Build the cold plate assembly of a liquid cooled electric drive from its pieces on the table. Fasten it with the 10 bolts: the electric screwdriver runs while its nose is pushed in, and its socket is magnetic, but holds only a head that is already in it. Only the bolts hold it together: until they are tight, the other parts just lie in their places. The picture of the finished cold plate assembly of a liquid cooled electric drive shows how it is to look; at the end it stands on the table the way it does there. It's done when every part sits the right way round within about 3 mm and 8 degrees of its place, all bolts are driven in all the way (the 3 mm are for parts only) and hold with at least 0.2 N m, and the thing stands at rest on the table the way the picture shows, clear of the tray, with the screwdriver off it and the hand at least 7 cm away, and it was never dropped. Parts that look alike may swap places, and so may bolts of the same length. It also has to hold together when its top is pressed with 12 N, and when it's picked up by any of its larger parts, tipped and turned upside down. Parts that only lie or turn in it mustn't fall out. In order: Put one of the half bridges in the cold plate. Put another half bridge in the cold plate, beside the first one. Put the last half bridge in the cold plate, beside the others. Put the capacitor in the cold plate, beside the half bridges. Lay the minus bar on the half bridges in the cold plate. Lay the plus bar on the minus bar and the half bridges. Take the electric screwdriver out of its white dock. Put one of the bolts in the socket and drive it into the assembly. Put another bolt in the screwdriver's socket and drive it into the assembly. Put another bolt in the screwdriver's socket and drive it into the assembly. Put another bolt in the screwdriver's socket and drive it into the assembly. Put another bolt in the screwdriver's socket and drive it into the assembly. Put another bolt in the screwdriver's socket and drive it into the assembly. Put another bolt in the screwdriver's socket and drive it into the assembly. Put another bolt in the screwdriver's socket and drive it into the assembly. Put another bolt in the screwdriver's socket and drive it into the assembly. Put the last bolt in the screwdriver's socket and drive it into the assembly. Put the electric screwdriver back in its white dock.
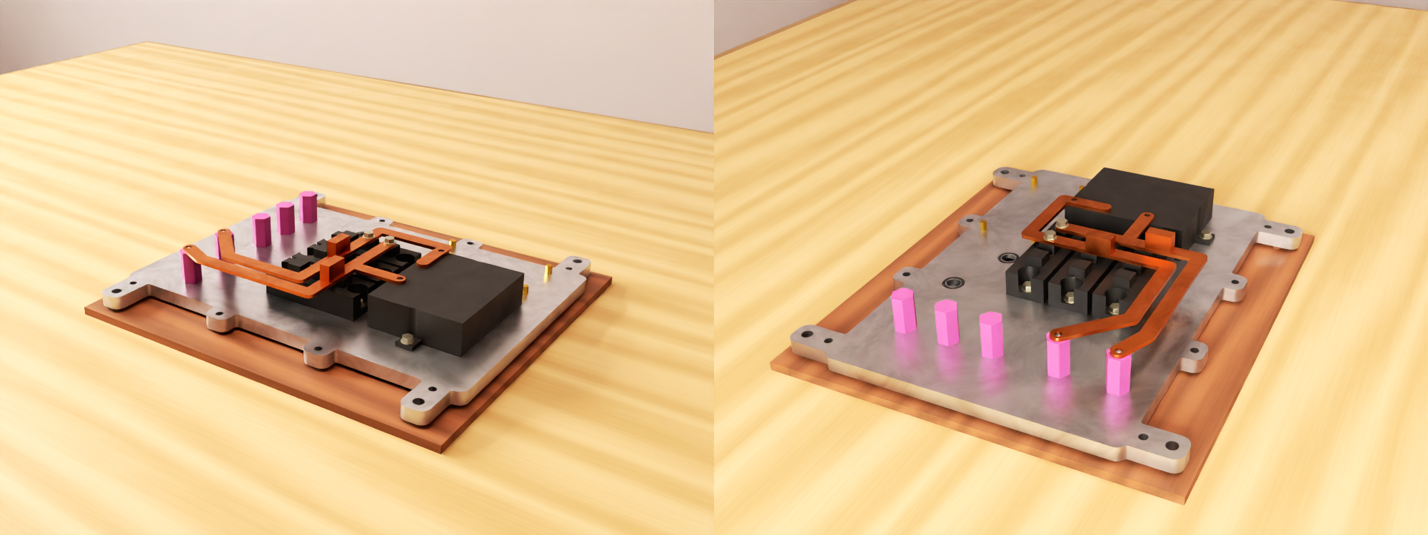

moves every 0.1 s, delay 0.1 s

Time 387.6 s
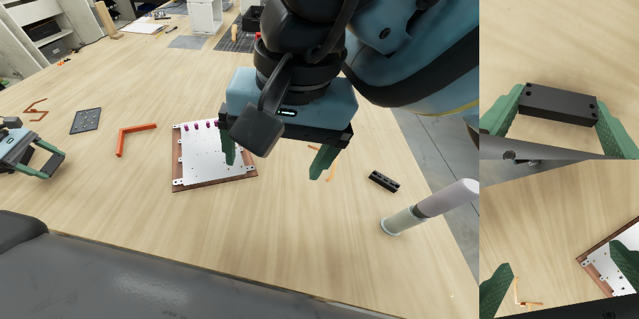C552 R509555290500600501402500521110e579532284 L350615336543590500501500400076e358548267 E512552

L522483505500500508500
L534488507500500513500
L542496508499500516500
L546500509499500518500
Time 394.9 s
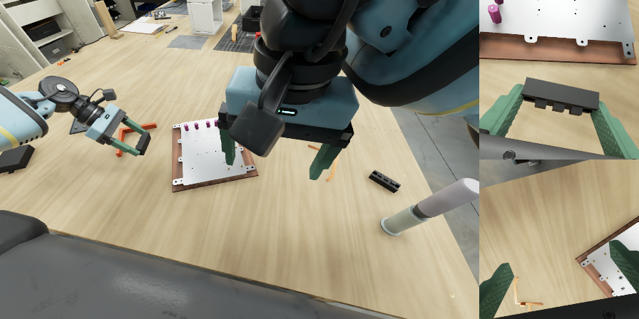C552 R509554290500600501402500521110e579532285 L425603351548587495503493400076e368554282 E512552

L538495507494497534500
L539497506495497535500
L540498506495497535500
L539498507496497535500e572486543
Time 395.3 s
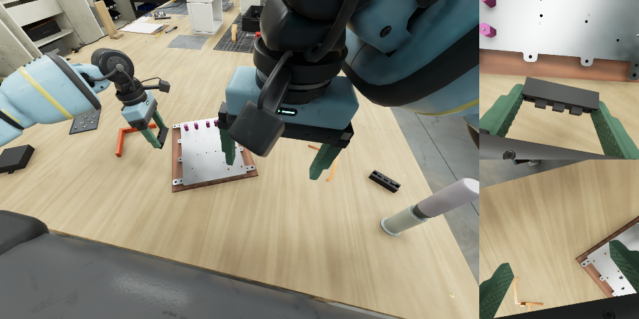C552 R509554290500600501402500521110e579532284 L440602353506599490511489401076e391551302 E512552

L539499507497498535500e580479536
L538499507498498534500e587477528
L534502506499498531500
L530506504499498528500
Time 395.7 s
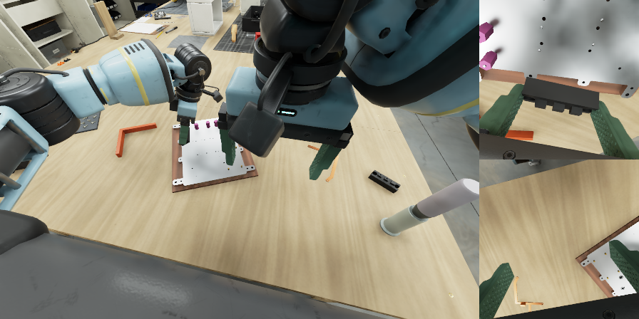C552 R509554290500600501402500521110e579532284 L456601356458589485520493402076e426544314 E512552

L526511503499499524500e579508497
L520521502500500518500e569512490
L513524502501500511500
L506523501
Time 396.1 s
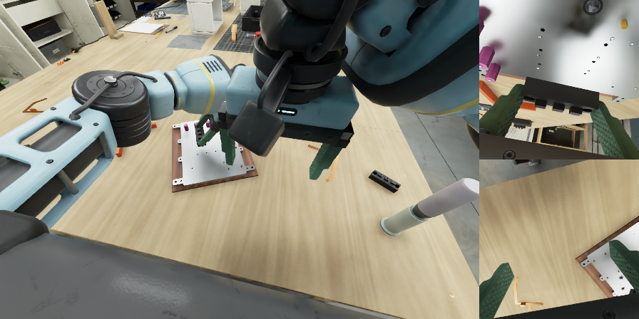C552 R509555290500600501402500521110e579532285 L466609358431570483523500403076e455550311 E512552

L501518500
L499508500500501500500
hold
hold
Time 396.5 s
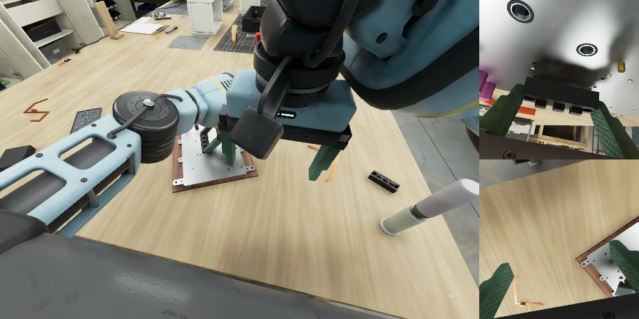C552 R509555290500600501402500521110e579532285 L467614358430570484522500403076e458554310 E512552

L500500500
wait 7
L500501500
L500502500
L500503500
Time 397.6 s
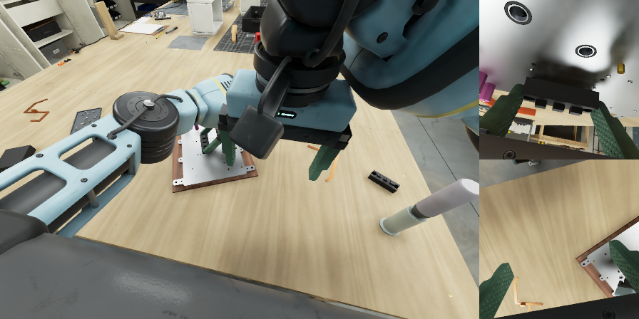C552 R509555290500600501402500521110e579532285 L467614358430570484523500403076e458554310 E512552

L500503500
L500503500
L501502500
hold
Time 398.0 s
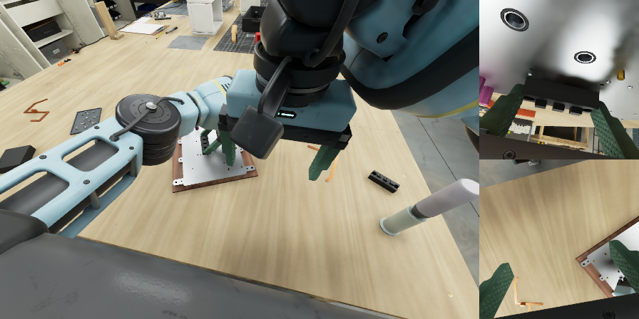C552 R509555290500600501402500521110e579532285 L467615358430570484523500403076e459555309 E512552

L500501500
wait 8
L500501500500500500514
hold
hold
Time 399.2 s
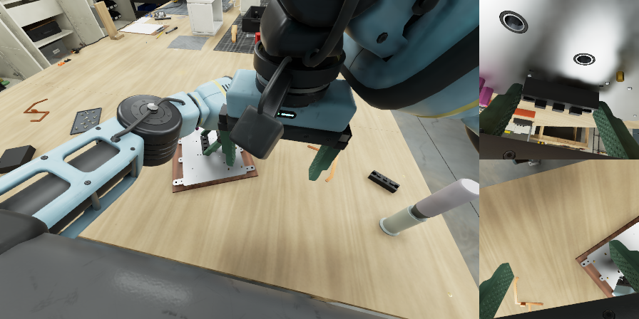C552 R509555290500600501402500521110e579532285 L467616358430570484523500403090e459555309 E512552

hold
L500496500
L500489500
L500481500
L501473500
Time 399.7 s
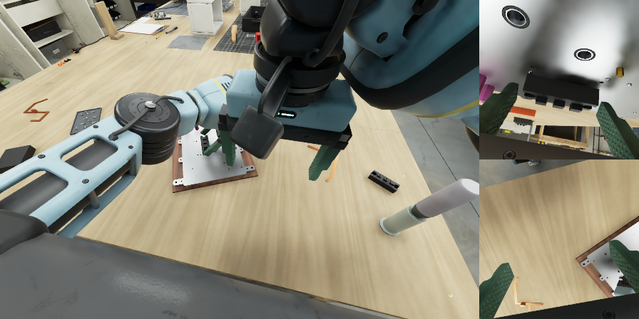C552 R509555290500600501402500521110e579532285 L467613358430570484522500403090e457552310 E512552

L502471501
L502476500e499480502
L502485500
L501493500
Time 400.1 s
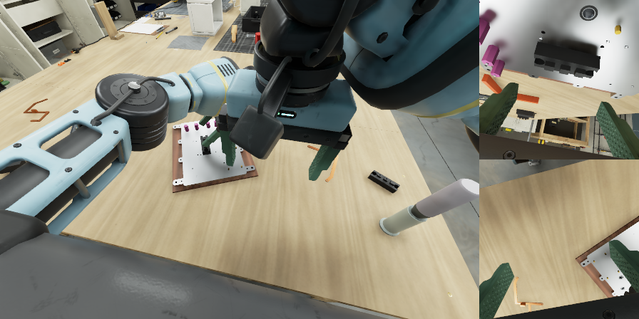C552 R509555290500600501402500521110e579532285 L468601358430570484522500403090e456544312 E512552

hold
hold
hold
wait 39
B504496500
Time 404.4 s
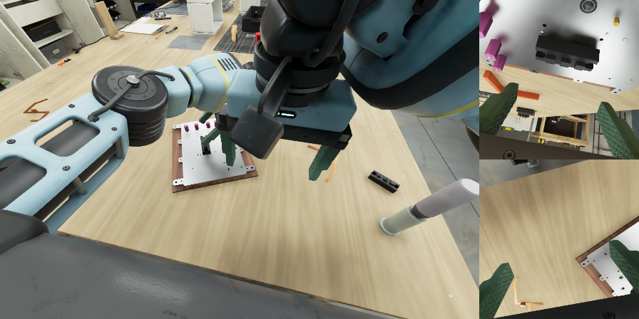C552 R509555290500600501402500521110e579532285 L468601358430570484523500403090e456544312 E512552

B511489500
B519481500
B525475500
B529471500
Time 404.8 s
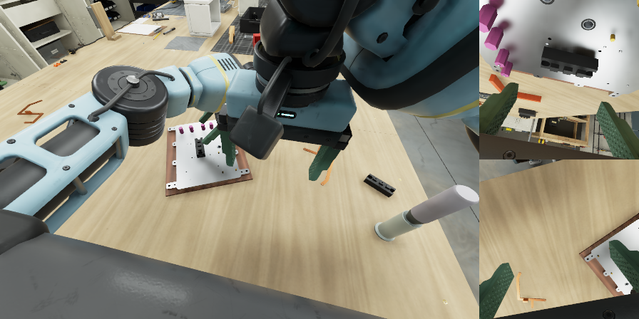C552 R509555290500600501402500521110e577532283 L468601358430570484522500403090e454544310 E512552

B529471499
B526475499
B519481500
B511489500
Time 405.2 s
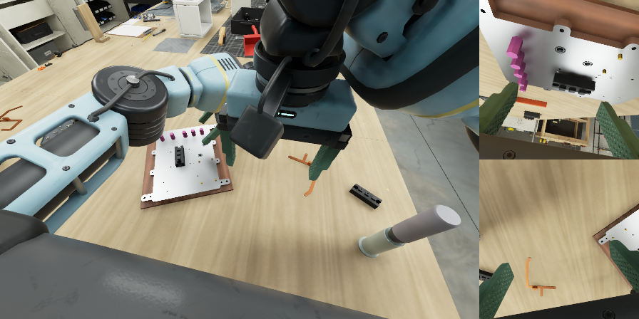C552 R509555290500600500402500521110e579532284 L467601358430569484523500403090e455544311 E512552

hold
hold
hold
hold
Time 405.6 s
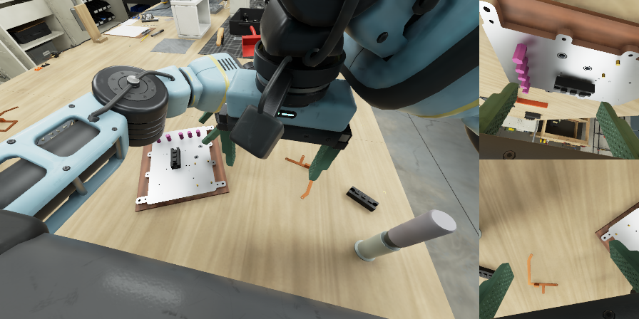C552 R509555290500600501402500521110e580533285 L468601358430570484523500403090e456544312 E512552

hold
hold
hold
hold
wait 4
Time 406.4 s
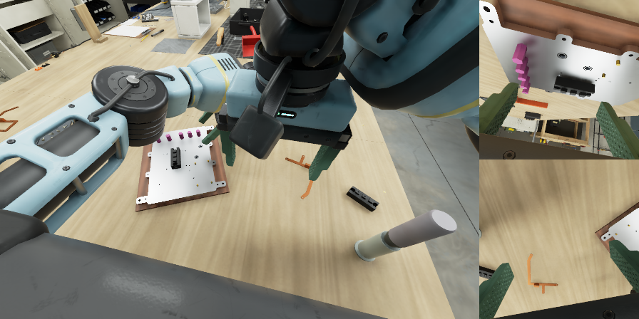C552 R509555290500600501402500521110e579532285 L468601358430570484523500403090e456544312 E512552

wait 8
R505501504500505500500e507495497 L498497497501500497500
R511502510499511500500e516489493 L495493493502500493500
R519504517499518501500e526483489 L492487489503500489500e457467508
R525506522498524501500e531480485 L490487484503500486500e448464506
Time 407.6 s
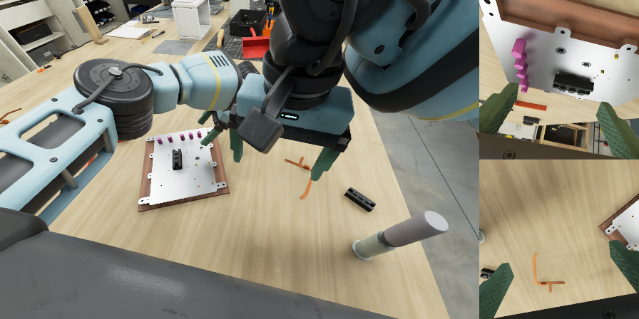C552 R514559295500600500407500536110e586530282 L466600356437576487522501402090e445538314 E512552

R531505526498529501500e531476481 L487482480503500482500
R534502531499534501500e528478481 L486473477504499478500
R537504534498537501500 L486472474505499475500
R538506536497538501500 L486472474505500475500
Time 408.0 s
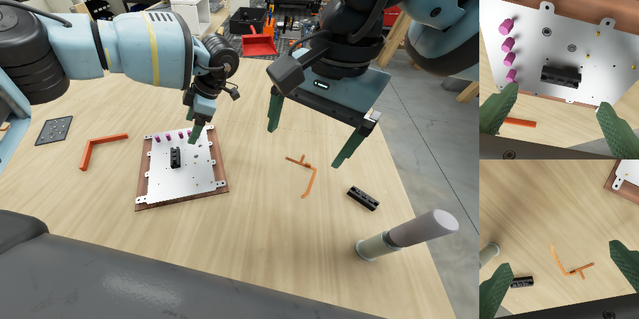C552 R531559309497600497440501580110e597521275 L459587344467594493522501403090e416523311 E512552

R539508535496538500500 L486474475505500476500
R539506535496537500500 L486474476504500478500
R539506535496537500500e507501495 L488478480503500482500
R539507535496538499500 L492484487502499488500
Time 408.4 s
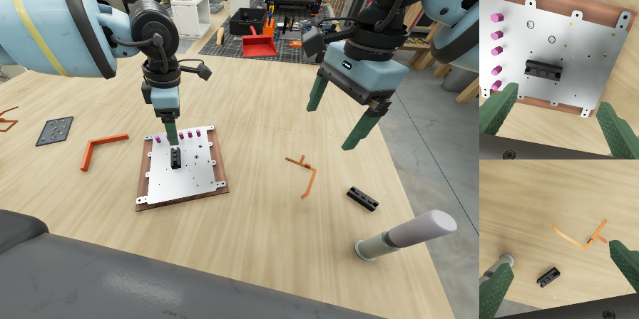C552 R548560324493600493493507600110e602522272 L454576335496600500522501403090e390520300 E512552

R538509532496539498500 L495491492501499493500
R536511526495541498500 L498495497
R534517517494544498497 L499499499500500499500
R531521507494545497500 L500500500
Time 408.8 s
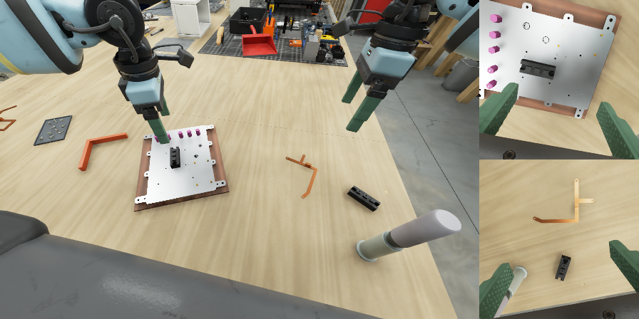C552 R563566333490599489554514583107e603524271 L453574333500600501523500403090e385521296 E512552

R527525496494545497500
R524528486493545497500e523508484
R522531479493545496495
R520532476492544496500
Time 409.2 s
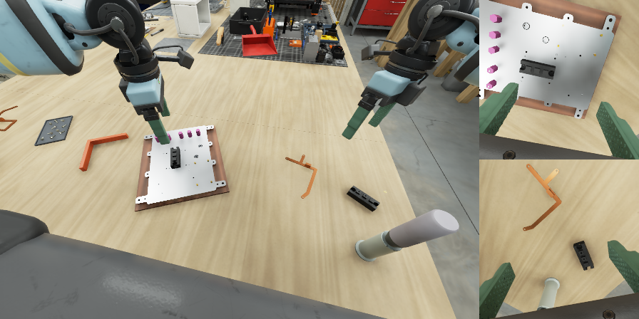C552 R572578328488598488591516537102e612529266 L453575334500600501523500403090e385521297 E512552

R519534475491544496497
R520532475491545496500
R520532475491545495500
R520533475491543495500
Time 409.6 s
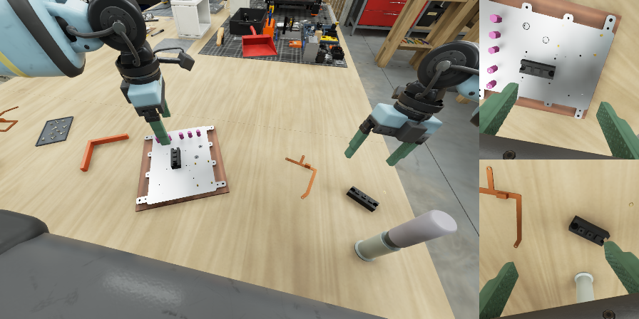C552 R581593317484597484595511470099e622535256 L453576334500600500523500403090e385521297 E512552

R518534478491539495496e515509481
R514536482492532496500
R509532487495522497500
R505523494498511499500
